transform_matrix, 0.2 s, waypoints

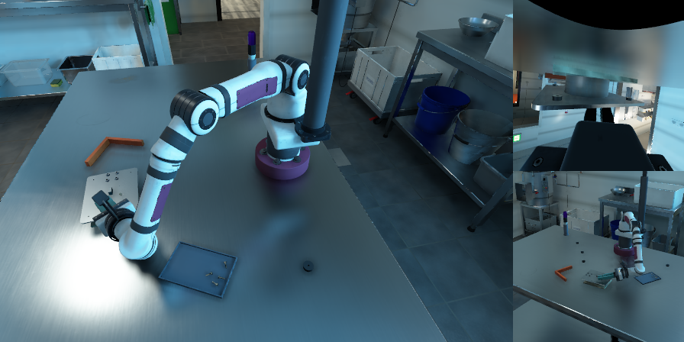R 512 99 49, 53 -82 -23, 83 55 -3, 6. Camera 218 646 588, -15 -72 -68, -98 20 0
matrix: -0.150 0.834 0.531 0.512 0.174 0.551 -0.817 0.099 -0.973 -0.030 -0.227 0.049; gripper: 0.006

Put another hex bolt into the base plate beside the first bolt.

matrix: -0.150 0.834 0.531 0.512 0.174 0.551 -0.816 0.099 -0.973 -0.030 -0.228 0.050; gripper: 0.021
